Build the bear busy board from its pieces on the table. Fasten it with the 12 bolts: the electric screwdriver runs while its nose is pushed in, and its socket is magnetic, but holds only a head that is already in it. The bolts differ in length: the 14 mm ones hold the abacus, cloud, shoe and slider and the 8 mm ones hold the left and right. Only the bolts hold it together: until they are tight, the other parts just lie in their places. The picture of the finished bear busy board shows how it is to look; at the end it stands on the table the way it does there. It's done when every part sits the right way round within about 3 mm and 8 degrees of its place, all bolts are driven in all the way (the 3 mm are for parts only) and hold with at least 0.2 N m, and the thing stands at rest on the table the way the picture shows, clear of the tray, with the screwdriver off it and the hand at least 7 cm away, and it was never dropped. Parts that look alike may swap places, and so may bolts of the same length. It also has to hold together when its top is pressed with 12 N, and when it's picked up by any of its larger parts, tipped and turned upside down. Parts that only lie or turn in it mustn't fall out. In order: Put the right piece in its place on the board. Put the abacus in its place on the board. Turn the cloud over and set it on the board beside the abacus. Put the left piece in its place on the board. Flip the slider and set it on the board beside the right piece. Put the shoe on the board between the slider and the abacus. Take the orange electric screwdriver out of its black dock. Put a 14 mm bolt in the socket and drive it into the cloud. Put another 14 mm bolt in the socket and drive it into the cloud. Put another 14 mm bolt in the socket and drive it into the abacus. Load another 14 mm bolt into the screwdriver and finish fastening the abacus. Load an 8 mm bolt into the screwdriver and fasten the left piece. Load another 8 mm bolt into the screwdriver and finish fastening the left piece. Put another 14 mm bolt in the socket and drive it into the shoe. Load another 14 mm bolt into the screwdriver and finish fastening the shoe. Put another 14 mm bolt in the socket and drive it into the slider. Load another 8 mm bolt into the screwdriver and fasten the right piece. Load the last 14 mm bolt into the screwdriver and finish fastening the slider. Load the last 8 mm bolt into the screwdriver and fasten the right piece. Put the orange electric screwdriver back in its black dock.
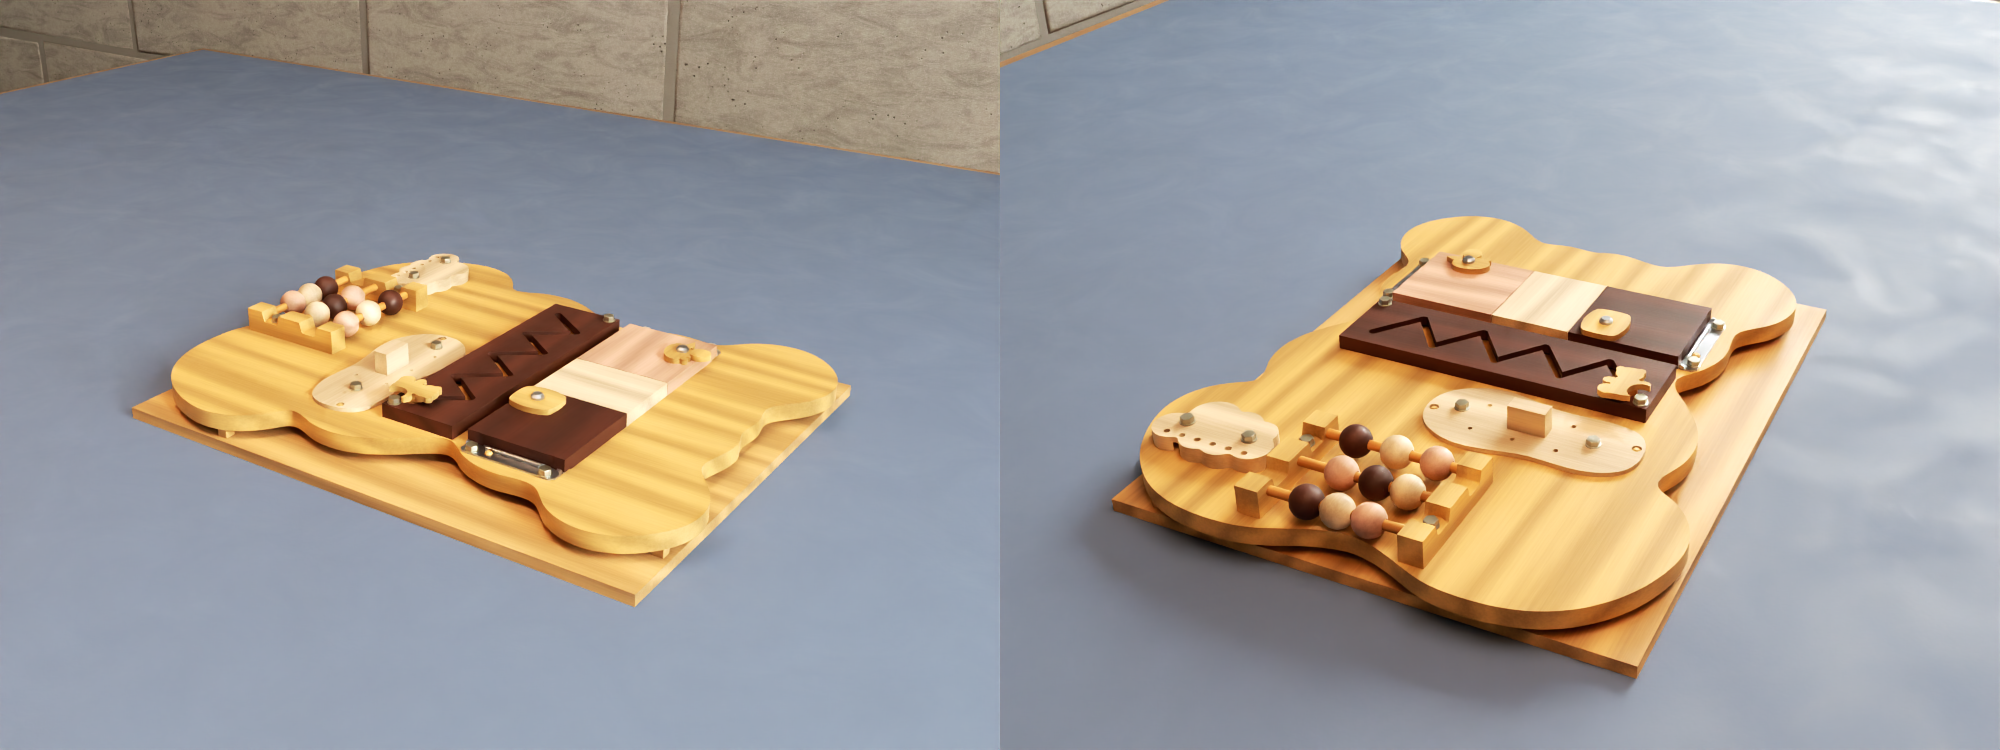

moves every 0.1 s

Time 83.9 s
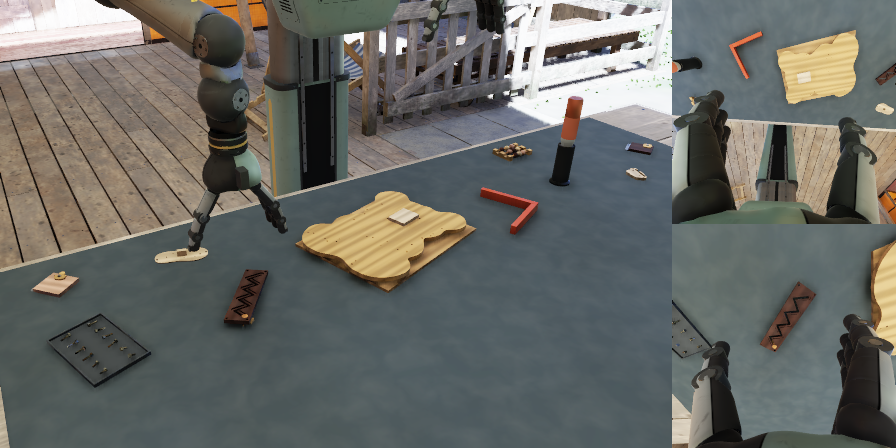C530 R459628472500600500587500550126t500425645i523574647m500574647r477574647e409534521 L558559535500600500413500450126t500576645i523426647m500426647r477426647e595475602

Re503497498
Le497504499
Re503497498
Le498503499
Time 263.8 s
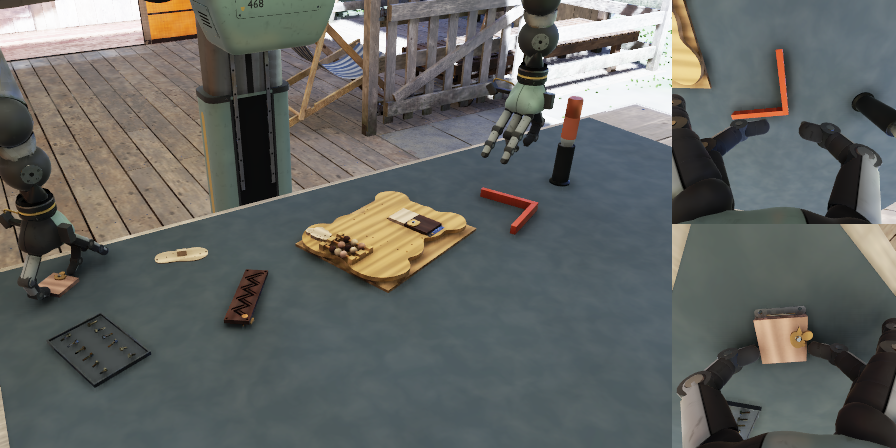C530 R375660478500600502531498595052t500464631i523602629m500534633r477603629e340540523 L601627555500600499573501569031t500525629i523397629m500477631r477398629e602525623

R500503501
Rt500500501
Rt500503498m500498497
Rt500505498m500495497
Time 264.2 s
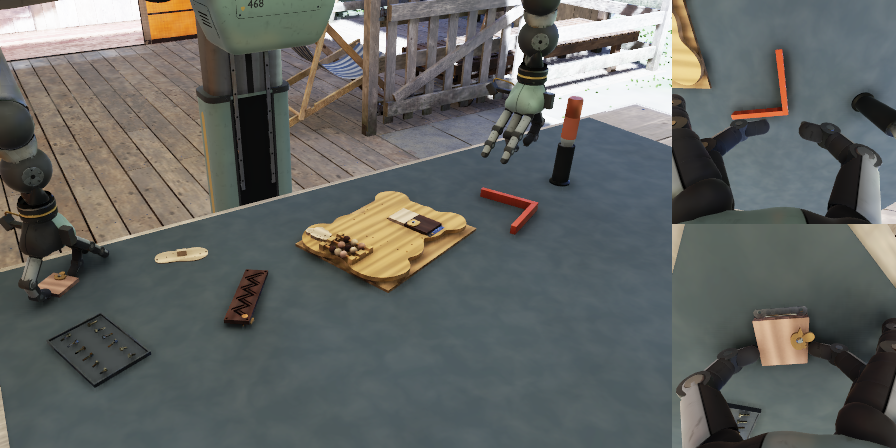C530 R375660478500600501531499595051t500464631i523602629m500533633r477603629e341540522 L601627555500600499573501569031t500525629i523397629m500477631r477398629e602525623

Rt500503499m500495498
Rt500502501m500497500r500499501
Rt500505500i500496504m500491498r500496504
Rt500509499i500494505m500485496r500494505
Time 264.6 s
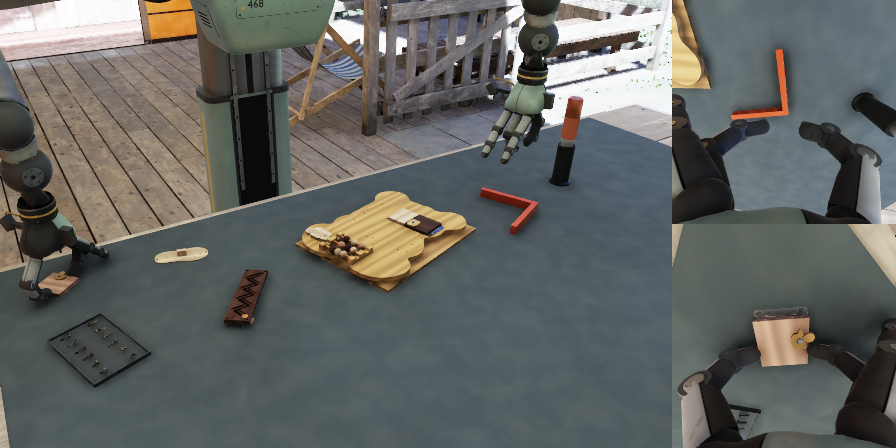C530 R375661478500600502531498595048t500466630i523601630m500531631r477601630e341540522 L601627555500600499573501569031t500525629i523397629m500477631r477398629e602525623

Rt500510498i500494505m500485495r500494505
Rt500509496i500494505m500487495r500492506
Rt500507497i500494505m500491497
Rt500504498i500493505m500496499r500499501
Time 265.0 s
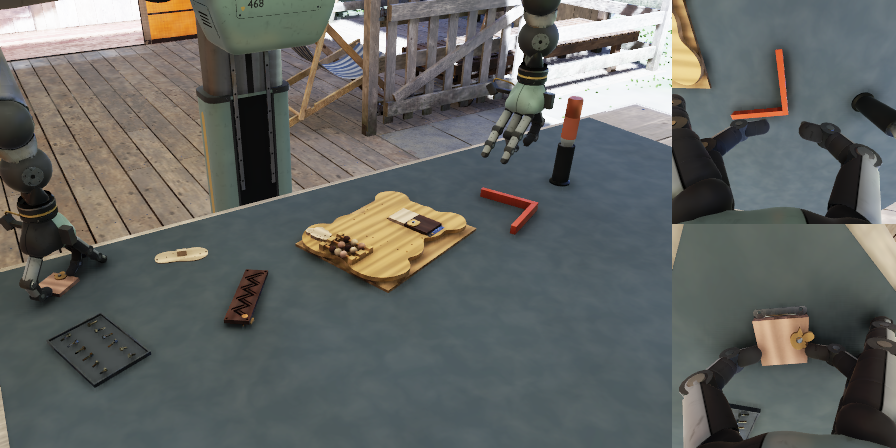C530 R375660478500600502531498595045t500467629i523594636m500530630r477593637e341540522 L601627555500600499573501569031t500525629i523397629m500477631r477398629e602525623

Ri500499501r500502499
Ri500502498r500503498
Ri500502499r500503498
Ri500502498
